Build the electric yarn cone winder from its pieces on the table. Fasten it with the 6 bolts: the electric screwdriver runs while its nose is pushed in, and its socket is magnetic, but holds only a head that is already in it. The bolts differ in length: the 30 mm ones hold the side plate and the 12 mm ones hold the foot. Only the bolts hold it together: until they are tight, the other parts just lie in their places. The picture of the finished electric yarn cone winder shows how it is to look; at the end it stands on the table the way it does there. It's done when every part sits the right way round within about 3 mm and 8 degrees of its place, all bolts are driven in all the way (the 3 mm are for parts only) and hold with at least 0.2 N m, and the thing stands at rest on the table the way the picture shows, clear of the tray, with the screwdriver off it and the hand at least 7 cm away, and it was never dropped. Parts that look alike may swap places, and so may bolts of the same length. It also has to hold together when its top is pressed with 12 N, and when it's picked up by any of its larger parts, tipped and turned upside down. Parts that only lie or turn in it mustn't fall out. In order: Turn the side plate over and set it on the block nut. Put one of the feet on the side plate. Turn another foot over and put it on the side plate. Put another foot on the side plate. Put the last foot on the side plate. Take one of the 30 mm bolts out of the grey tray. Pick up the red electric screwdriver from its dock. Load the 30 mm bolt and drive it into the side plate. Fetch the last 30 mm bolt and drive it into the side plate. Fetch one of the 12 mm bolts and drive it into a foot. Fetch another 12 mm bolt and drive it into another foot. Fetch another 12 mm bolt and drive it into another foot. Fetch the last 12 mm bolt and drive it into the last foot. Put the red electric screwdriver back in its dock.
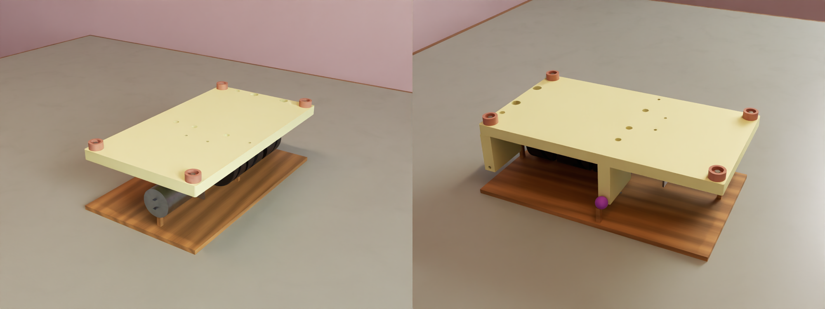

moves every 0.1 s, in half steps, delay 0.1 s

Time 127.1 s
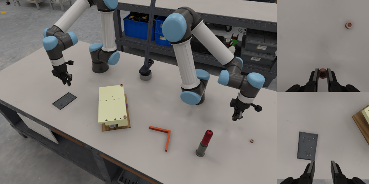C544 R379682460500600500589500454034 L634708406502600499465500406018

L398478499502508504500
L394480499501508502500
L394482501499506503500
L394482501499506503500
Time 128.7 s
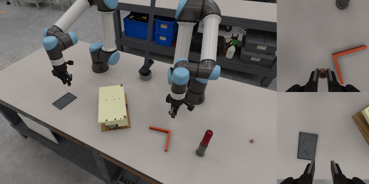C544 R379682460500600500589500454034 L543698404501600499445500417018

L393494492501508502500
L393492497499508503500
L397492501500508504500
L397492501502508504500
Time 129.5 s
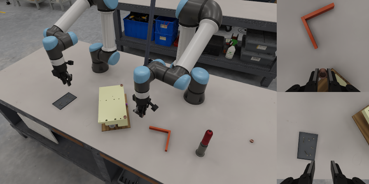C544 R379682460500600500589500454034 L497694403501600499436500423018

L390496496501508502500
L386500493501506502500
L385504492499506503500
L389504494499506503500
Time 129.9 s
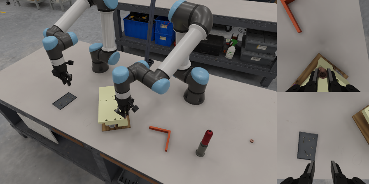C544 R379682460500600500589500454034 L474693402501600499432500427018

L393506497501506502500
L393508497501506502500
L399514496499506503500
L411520497499506503500
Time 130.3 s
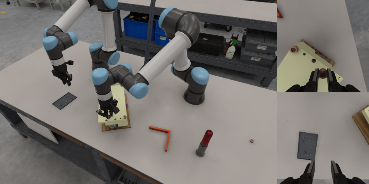C544 R379682460500600500589500454034 L451694401501600499429500430018

L429526498
L457528500501502502500
L481524498
L496512500
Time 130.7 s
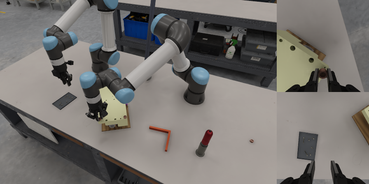C544 R379682460500600500589500454034 L438699401501600499427500432018

hold
L500500500
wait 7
L500502500
L500506500
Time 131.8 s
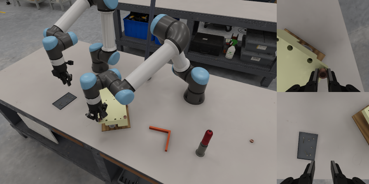C544 R379682460500600500589500454034 L438700401500600499427500432018

L500508500
L500506500
hold
L500502500
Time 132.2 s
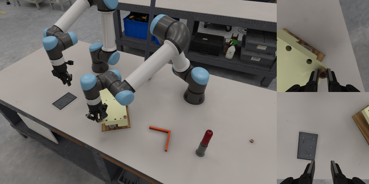C544 R379682460500600500589500454034 L438701401500600499427500432018

hold
hold
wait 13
L500500500500500500515
L500500500500500500504
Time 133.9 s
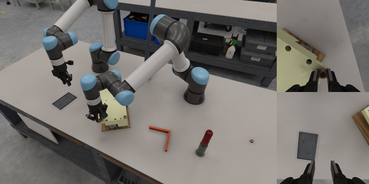C544 R379682460500600500589500454034 L438702401500600499427500432018

hold
hold
R500500500502500499475
R494510505502502499500 L500486500
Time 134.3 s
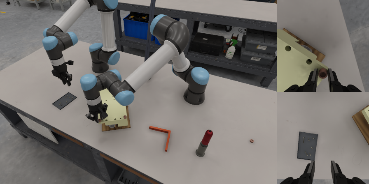C544 R379682460500600500589500454034 L438702401500600499427500432022

R484528513500504500500 L501468502
R474546520500506500500 L514462506
R465560525500508500500 L536470513
R461568529498510501500 L566478520
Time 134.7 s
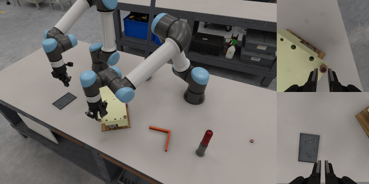C544 R376688462501600500587500451008 L439696401500600499427499432022

R458572533498512501500 L592482525500498500512
R457574534501512502500 L601488526
R455576535501512502500 L600490527
R462574531499512503500 L597492526499498498500
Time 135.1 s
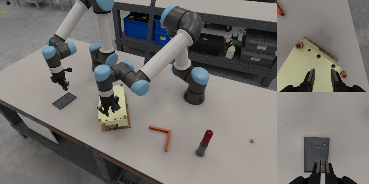C544 R368701468501600500584499445008 L454693405499600499427499431034

R468574525499510503500 L602494528
R478562518501508502500 L605494525501496497500
R488546511 L605492520
R494526505 L605494516501498497500
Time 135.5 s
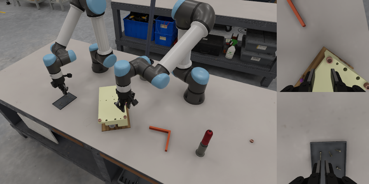C544 R360719474501600500579499438008 L479691412499600499429498430034

R498512501 L608496516501498497500
L609500511
L609506502501498497500
L608508496501496497500
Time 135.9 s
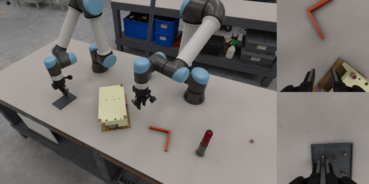C544 R359722475500600500578500438008 L502690415499600499430499429034

L603506494
L604506491499498498500
L611508488499498498500
L612508485501496497500
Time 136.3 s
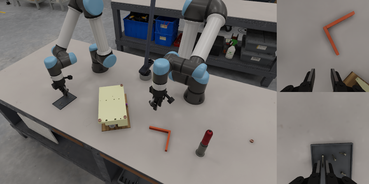C544 R359722475500600500578500438008 L525692414499600499431499428034

L612506485
L608508487
L610512486499496498500
L612514485
